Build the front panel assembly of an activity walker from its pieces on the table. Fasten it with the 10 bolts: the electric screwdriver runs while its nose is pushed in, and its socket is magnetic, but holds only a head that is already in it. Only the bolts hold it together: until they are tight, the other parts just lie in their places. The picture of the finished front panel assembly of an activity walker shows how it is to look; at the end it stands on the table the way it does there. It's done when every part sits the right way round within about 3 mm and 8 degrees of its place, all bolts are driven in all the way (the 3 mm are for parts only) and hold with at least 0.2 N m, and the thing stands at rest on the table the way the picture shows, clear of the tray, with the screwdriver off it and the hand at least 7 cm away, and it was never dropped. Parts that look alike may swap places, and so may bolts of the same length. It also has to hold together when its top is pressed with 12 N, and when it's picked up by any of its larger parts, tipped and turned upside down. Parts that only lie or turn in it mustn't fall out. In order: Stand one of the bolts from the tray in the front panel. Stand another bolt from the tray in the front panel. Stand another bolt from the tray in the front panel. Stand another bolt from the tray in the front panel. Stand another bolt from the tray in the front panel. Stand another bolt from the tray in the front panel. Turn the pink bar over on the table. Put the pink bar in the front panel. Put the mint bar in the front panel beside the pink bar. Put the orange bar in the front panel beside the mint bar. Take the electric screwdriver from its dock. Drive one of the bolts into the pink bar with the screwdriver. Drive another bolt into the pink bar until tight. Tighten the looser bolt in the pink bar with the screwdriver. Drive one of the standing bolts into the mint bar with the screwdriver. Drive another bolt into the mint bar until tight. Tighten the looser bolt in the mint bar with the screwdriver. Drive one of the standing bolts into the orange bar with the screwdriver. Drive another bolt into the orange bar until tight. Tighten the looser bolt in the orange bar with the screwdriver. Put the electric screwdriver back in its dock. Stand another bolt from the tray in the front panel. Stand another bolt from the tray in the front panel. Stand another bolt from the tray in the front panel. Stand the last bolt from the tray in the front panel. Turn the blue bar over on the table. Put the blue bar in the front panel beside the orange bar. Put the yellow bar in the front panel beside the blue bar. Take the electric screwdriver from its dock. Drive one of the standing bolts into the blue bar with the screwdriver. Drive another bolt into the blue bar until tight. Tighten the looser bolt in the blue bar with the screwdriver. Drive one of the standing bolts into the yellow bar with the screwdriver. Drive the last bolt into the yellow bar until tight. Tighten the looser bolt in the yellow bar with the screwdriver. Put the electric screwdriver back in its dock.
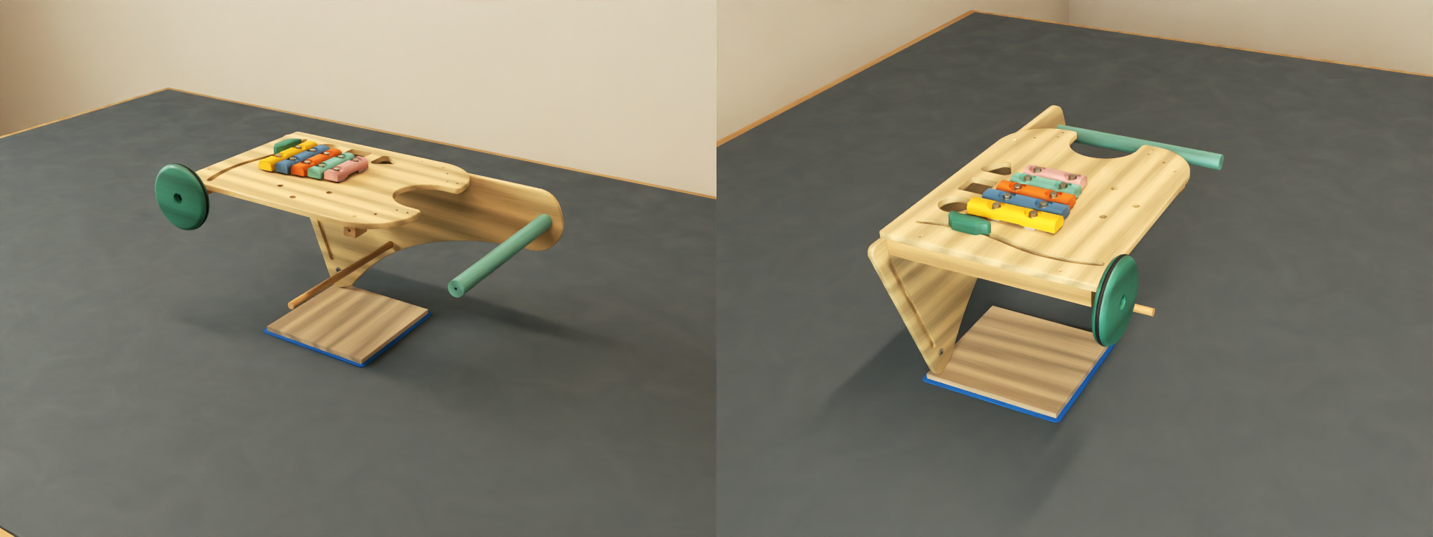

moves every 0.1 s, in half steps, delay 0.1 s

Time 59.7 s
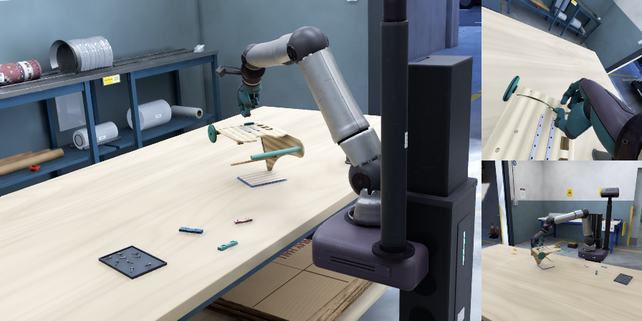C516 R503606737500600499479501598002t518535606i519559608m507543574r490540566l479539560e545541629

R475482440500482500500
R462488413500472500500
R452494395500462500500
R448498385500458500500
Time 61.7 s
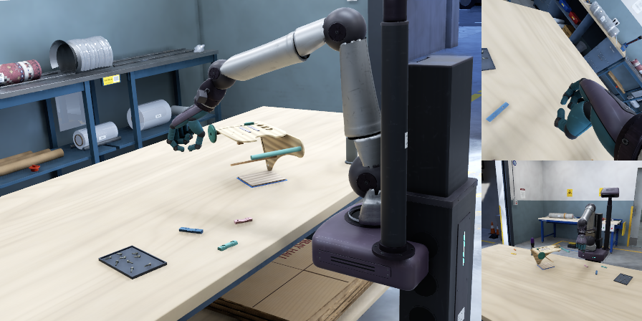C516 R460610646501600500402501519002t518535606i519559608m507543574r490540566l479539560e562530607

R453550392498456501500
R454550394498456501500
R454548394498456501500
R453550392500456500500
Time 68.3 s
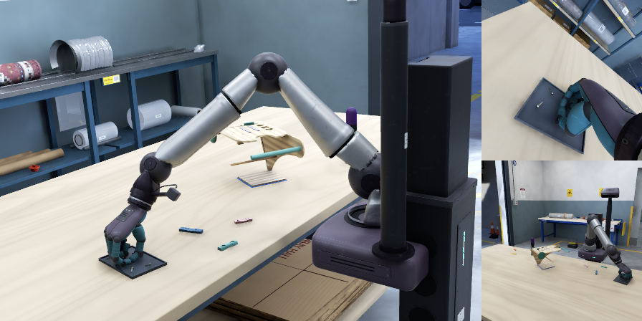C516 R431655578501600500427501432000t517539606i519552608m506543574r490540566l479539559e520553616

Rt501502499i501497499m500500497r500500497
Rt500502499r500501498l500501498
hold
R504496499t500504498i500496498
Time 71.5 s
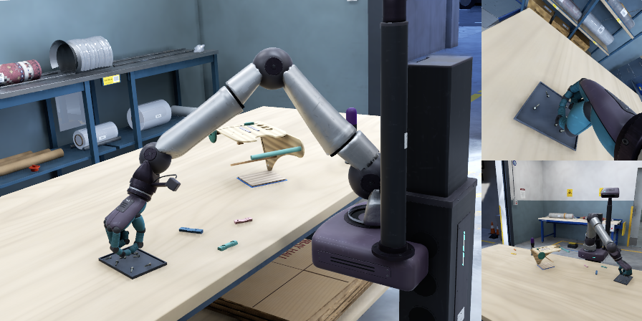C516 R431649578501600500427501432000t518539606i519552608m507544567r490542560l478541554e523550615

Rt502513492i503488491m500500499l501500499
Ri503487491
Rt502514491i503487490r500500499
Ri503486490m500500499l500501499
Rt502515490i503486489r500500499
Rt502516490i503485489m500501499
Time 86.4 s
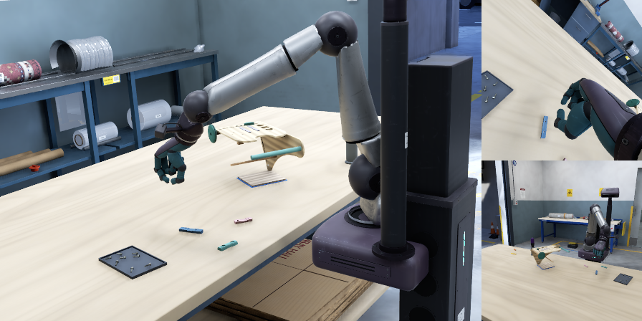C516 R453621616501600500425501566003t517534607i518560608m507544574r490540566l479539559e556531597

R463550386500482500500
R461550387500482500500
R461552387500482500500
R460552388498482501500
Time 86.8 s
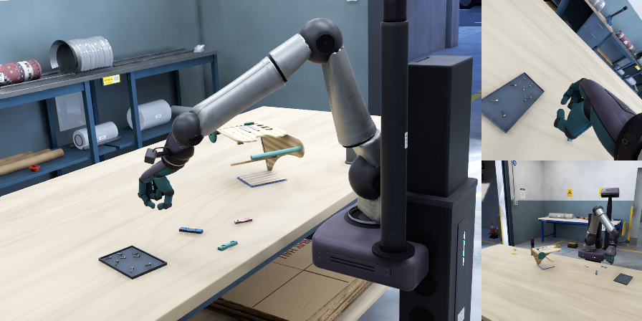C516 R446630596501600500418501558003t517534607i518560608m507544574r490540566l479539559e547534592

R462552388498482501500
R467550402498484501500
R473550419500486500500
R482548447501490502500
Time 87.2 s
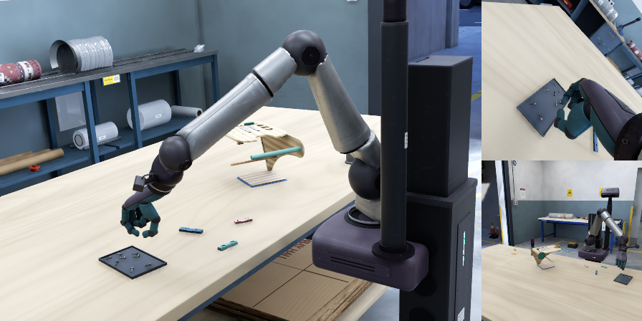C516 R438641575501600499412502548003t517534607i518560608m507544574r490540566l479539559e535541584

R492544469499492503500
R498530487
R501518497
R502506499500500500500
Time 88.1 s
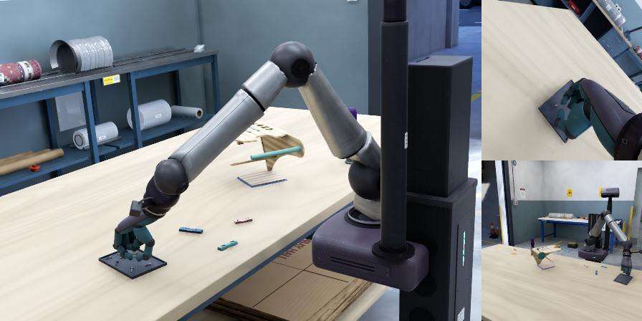C516 R436648569501600500410501544003t517534607i518560608m507544574r490540566l479539559e531544581

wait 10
R500500500
R499506498
R498510497
R498510497
R498510497500502500500
R498510497
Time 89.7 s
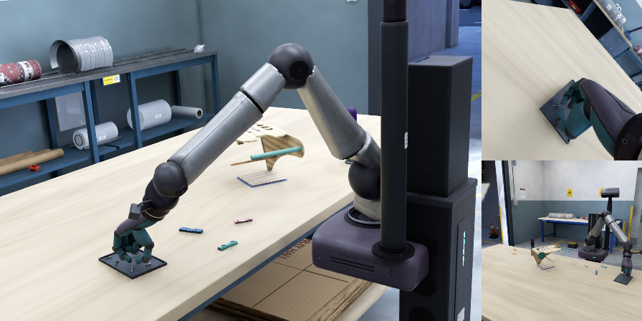C516 R436650569501600500410501544003t517534607i518560608m507544574r490540566l479539559e530545580

R498510494
R497510495500502500500
R498510497
R498512497
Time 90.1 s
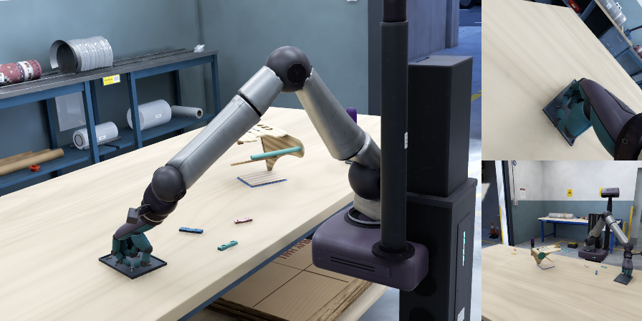C516 R435652568501600500411501545003t517534607i518560608m507544574r490540566l479539559e528547579

R498510497
R499506498
R500504500
R501504502
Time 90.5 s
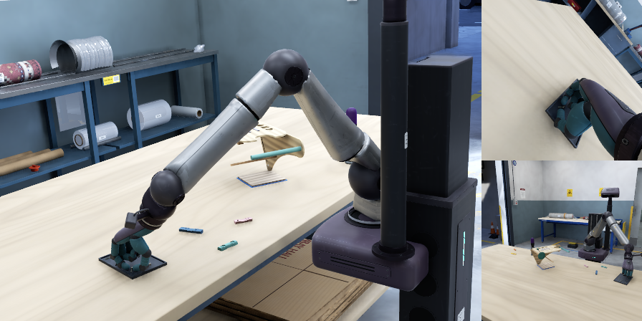C516 R434654567501600500411501546003t517534607i518560608m507544574r490540566l479539559e528548578

R503504501
R503504501
R503506501
R502508499
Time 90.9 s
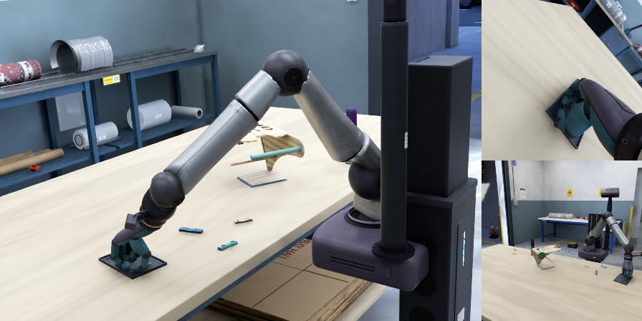C516 R434655568501600500411501546003t517534607i518560607m507544574r490540566l479539559e527548578

R503498501
hold
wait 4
Rt500505499i501495500
Rt500505500
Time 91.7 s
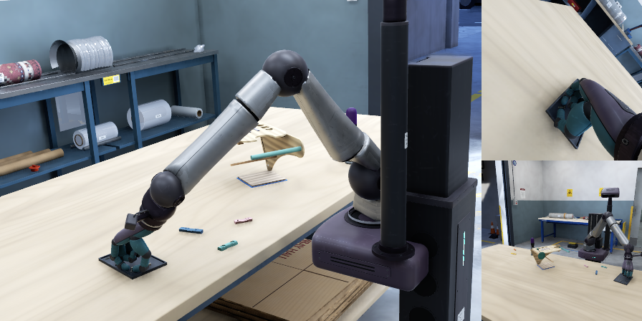C516 R434655568501600500411501546003t517534607i518560608m507544574r490540566l479539559e527548578

R502500499
Ri500495500
R502500499t500501500
Rt500503500
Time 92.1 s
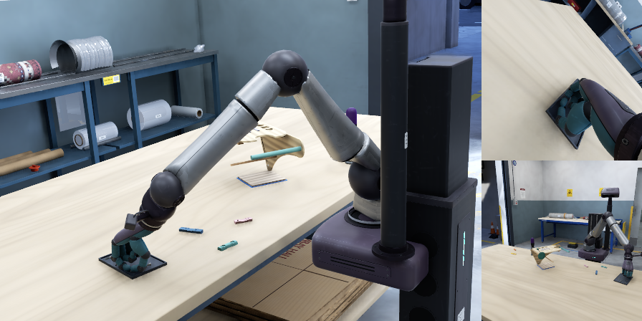C516 R434655568501600500411501546000t518539607i519553608m507544574r490540566l479539559e527548578

Rt500501499
Rt501503498i501497498m500500499r500500499l500500499
Rt501504497i501495497m500500498r500500498l500500498
hold
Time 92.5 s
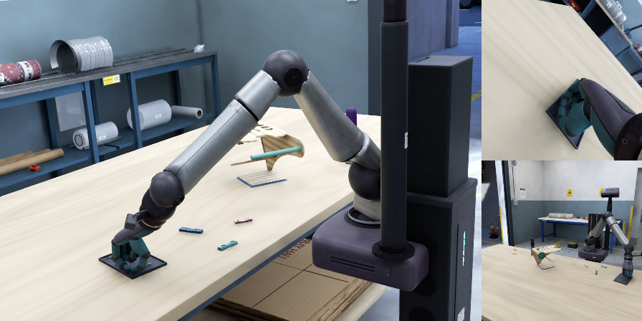C516 R434655568501600500411501546000t518540606i519552608m507544573r490540566l479539559e527548578

Rt500504498m500500498r500501498l500500498
Rm500500498r500501498
R503498501t500505498i501494497r500501498
R504492502t500506497m500500498r500500498l500501499
R504480502i501493496l500501499
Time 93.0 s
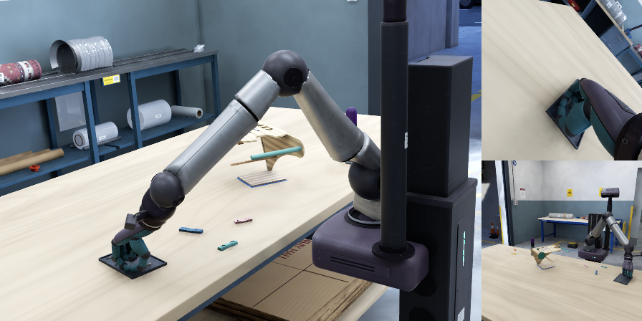C516 R434655567501600500411501546000t518540606i519552608m507544570r490541563l479539557e527548578

R501464502t501507496m499500498l500501499
R500460500t501508496i502492495r500501499l500500499
R501470502r500501498
Rt501509495i502491494m500500499l500500499
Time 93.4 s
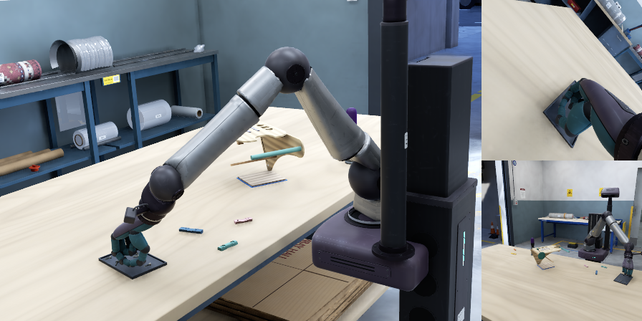C516 R434650568501600500411501546000t518540606i519552608m506544568r490541561l478540555e529546579

hold
Rt501510494i502490493m500500498l501500499
Rt501511494i502489493r500500499
Ri502489492l500500499
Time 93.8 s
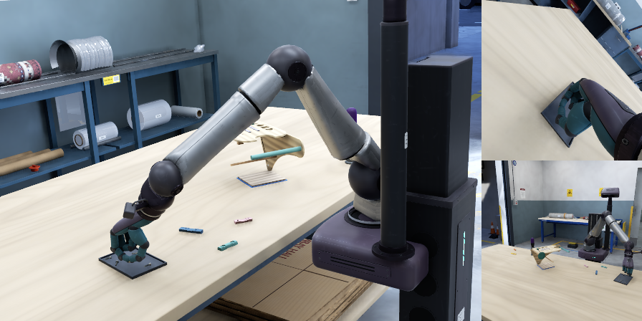C516 R434649568501600500411501546000t518540606i519552608m506544567r490542560l478540554e530546580

Rt501512493i502488492m500500499
Ri502488491r500501499l500501499
Rt501513492i502487490m500500499
Rm500500499r500501499
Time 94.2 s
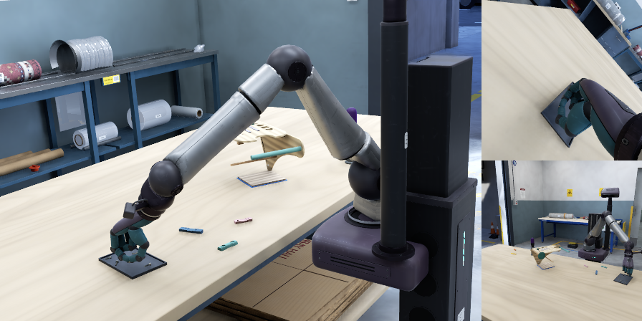C516 R434649568501600500411501546000t518540606i519552608m506544566r490542559l478541553e530546580

Rt502514491i503486489r499500499l500500499
Rm500500499
Rt502515491i503485489m500501499r500500499l500500499
Rt502516490i503485488m500501499r500501499
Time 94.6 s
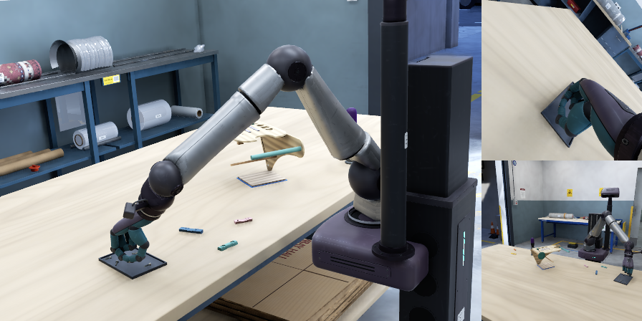C516 R434649568501600500411501546000t518540606i519552608m506544565r490542558l478541552e530546580

Ri504484488m500501499l500501499
Rm500500499r500501499
hold
R507484510r500500499
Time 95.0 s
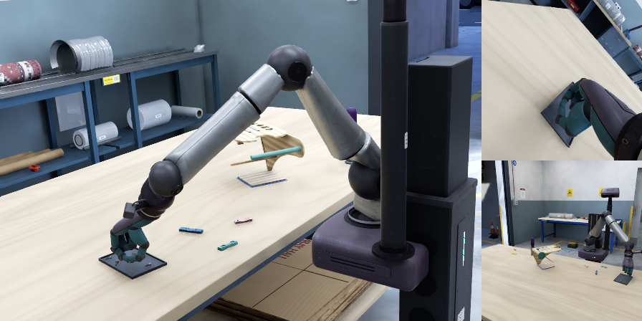C516 R434649568501600500411501546000t518540606i519552608m506545563r490543557l478542551e530546580

R513464530501500502500
R523444557
R531436583
R537436600
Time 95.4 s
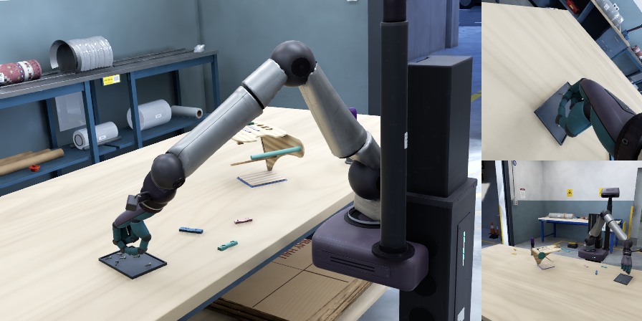C516 R436644572501600500411501546000t518540606i519552608m506545563r490543556l478542551e533543582

R538438609
R539438613
R540436615
R540434615500502500500i504484487
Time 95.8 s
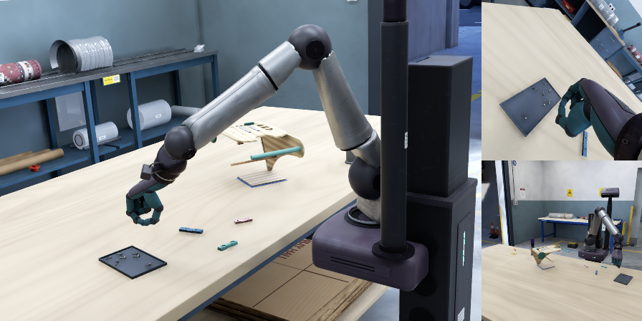C516 R442632592500600500411501546000t518540606i519552608m506545563r490543556l478542551e546535594

R541430609
R540430608
R540430608
R539432611
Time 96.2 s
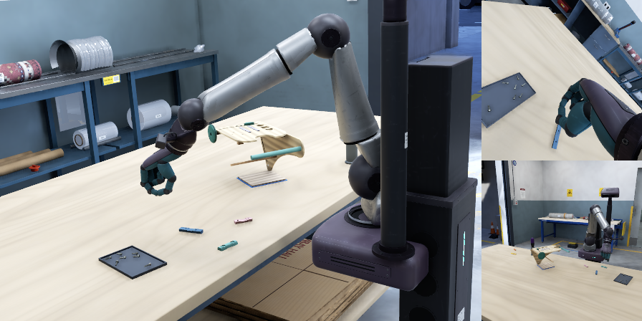C516 R448622609500600500411501546000t518540606i519552608m506545563r490543556l478542551e555532599

R538432612
R538432612
R538432612502502499500
R542436611505508497500
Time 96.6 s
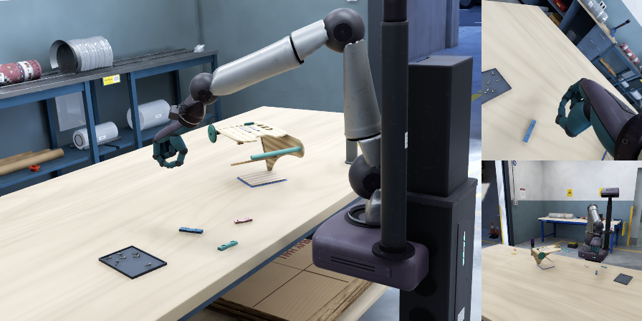C516 R454610628500600499411501546000t518540606i519552608m506545563r490543556l478542551e563530602

R542442611510516493500
R544454614513522491500
R545466619517526489500
R545482623517528489500
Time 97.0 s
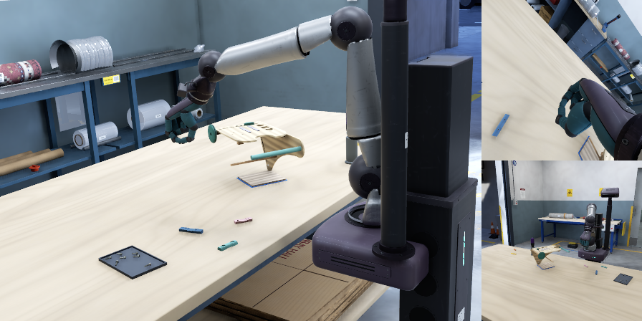C516 R461600647504600504415501553000t518540606i519552608m506545563r490543556l478542551e566529603

R545496623517528489500
R547506625516528487500t502515491
R548510627516528487500
R548512627516528487500
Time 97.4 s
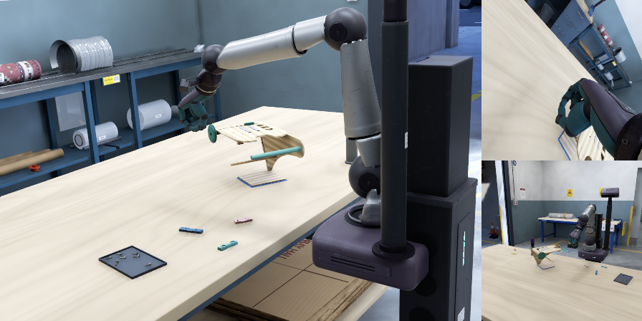C516 R469599669512599512425501566000t518540606i519552608m506545563r490543556l478542551e563530605

R545514623514528486500
R544514622514528486500
R544514622513528484500
R544516622512528485500
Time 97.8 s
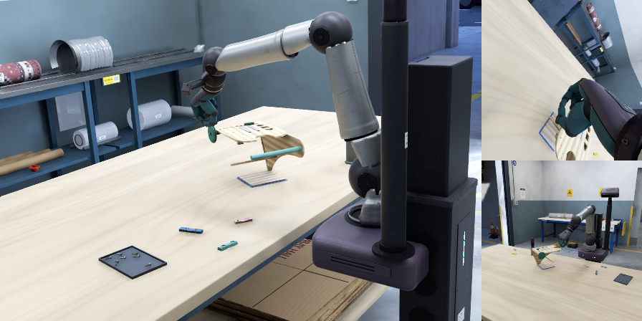C516 R478601693524596517439501579000t518540606i519552608m506545563r490543556l478542551e553533612

R544516624512528485500
R542518626511526483500
R540516622511526483500
R536516613509524485500
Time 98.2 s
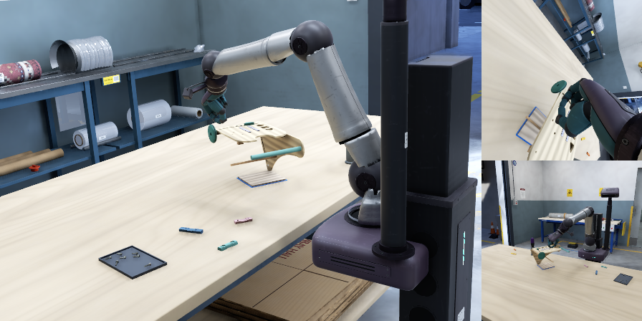C516 R486604715536592518453501588000t517540606i519551608m506545563r490543556l478542551e542539621

R532516599508522487500
R526518579507516488500
R520520556504512492500
R513518534504508495500
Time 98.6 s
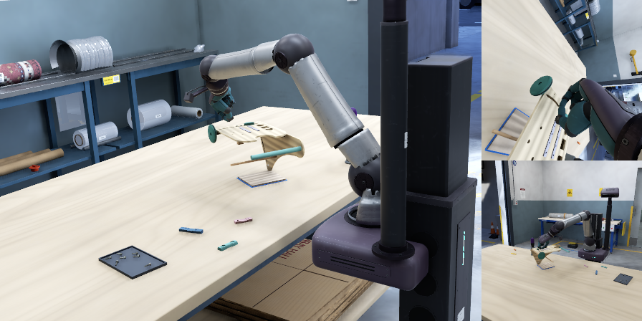C516 R491607732545588517464501593000t517540606i519551608m506545563r490543556l478542551e534547630

R509512518
R506506508
hold
hold
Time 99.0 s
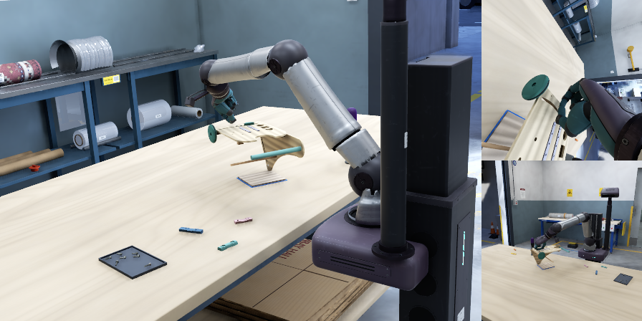C516 R493610735547587516467500594000t517540606i519551608m506545563r490543556l478542551e533548631

hold
hold
hold
hold
R502498499
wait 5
R502504499
R502508499
R501512497
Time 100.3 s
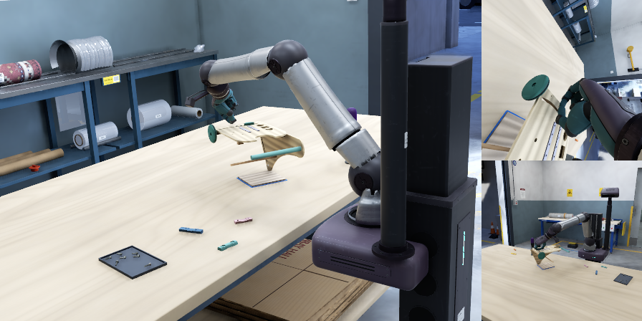C516 R493610735547587516467500594000t517540606i519551608m506545563r490543556l478542551e533548631

R501510497498500501500
R502510499
Rt503515491
hold
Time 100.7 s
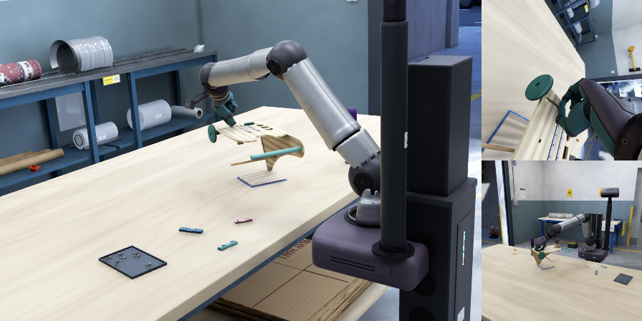C516 R492612735547587516467501594000t517540606i519551608m506545563r490543556l478542551e533549631

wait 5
Rt502512493i503487490
Rt501505498i501495497
Rt500499500i500501500
Rt500497500i500503500
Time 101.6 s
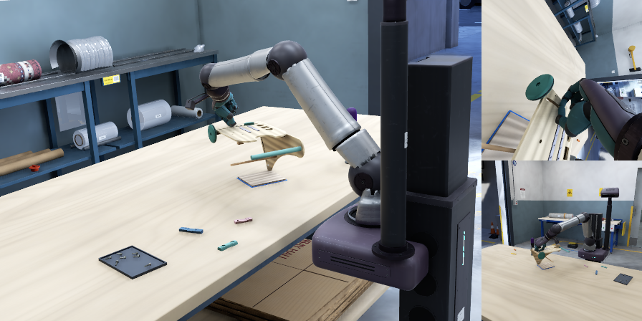C516 R492612735547587516467501594000t517540606i519551608m506545563r490543556l478542551e533549631

Rt500496500i500504500
Rt500497500i499504500m500500501r500499501l500500501
Rt500499500i499503500m500499505r500498503l501498503
Rt500501500m500500506r500497504l501497504
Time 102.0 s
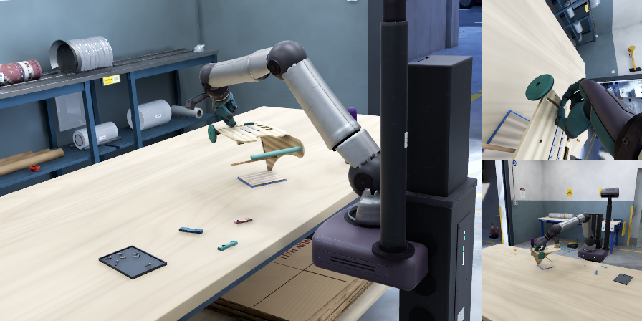C516 R492612735547587516467501594000t518536607i519555608m506545563r490543556l478542551e533549631

Rm500497506r500499506l500499504
Rm500498504r500499504l500500502
Rt500497500i500503500m500499504l500500502
Rr500500502
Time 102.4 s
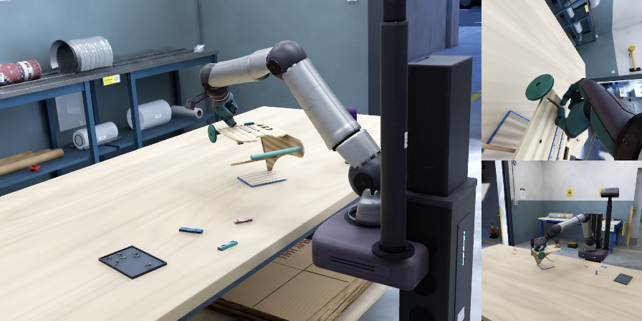C516 R492612735547587516467501594000t518537607i518557608m506542570r490541562l478540556e533549631

Rr500500502l500500502
Rm500501502r500500502
Rr500500502l500500502
R502492499l501499502
R502486499
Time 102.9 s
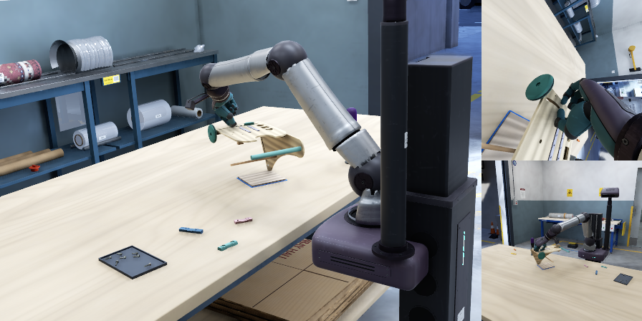C516 R492612735547587516467501594003t517534607i518560608m506543574r490540565l478540558e533549631

R507482500496500512500
R514482503490500525500
R521482503488500537500
R521484503486500540500
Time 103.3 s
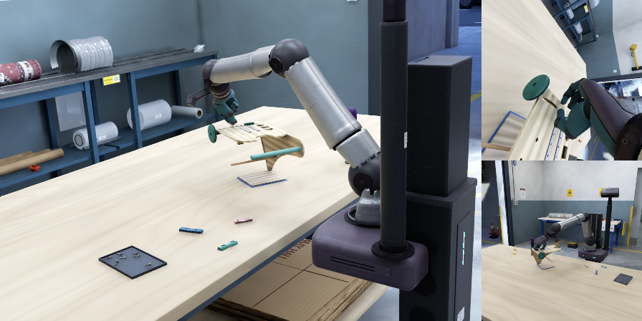C516 R493610735539591513467501594003t518534607i518560608m506543574r490540566l479539560e538546632

R520484501484500542500
R518486502484500542500
R519486504486500540500
R518486502487500538500
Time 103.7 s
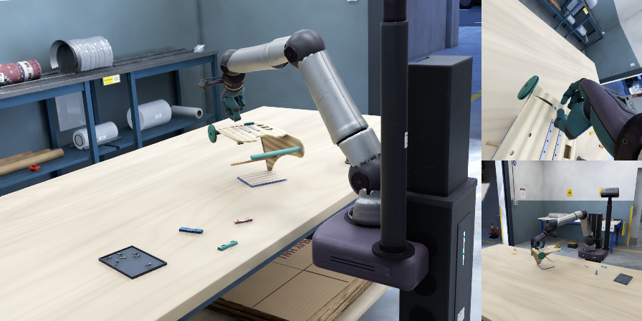C516 R495608735519598506467501594003t518534607i518560608m506543574r490540566l479539560e545542633

R514488503490500528500
R508492502
R504496499498500508500
hold
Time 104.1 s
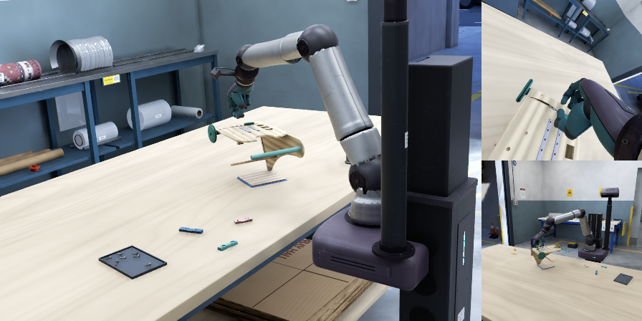C516 R497606736501600499466501594003t518534607i518560608m506543574r490540566l479539560e552540635

hold
hold
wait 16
R496494486
R489486464
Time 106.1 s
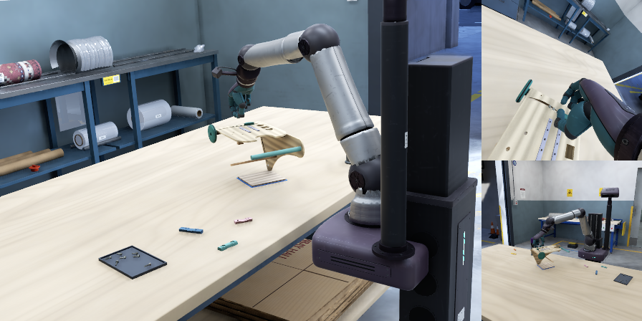C516 R497606735500600499466501594003t518534607i518560608m506543574r490540566l479539560e553540634

R478482433
R468484404499502498500
R463488383
R461494372
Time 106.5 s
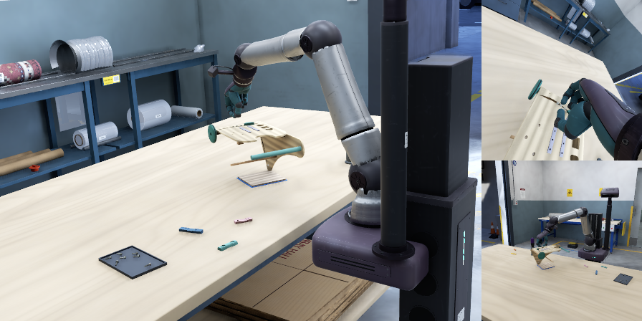C516 R492604724500600499467501594003t518534607i518560608m506543574r490540566l479539560e554536625

R463496368500502500500
R463498368500504500500
R463498371
R464500373
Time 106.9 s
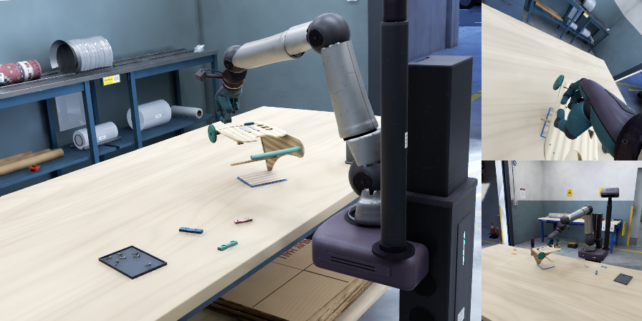C516 R486603704500600500468500595003t518534607i518560608m506543574r490540566l479539560e557532615

R464504373497502499500
R464508373498504501500
R463512371
R463518371500504500500
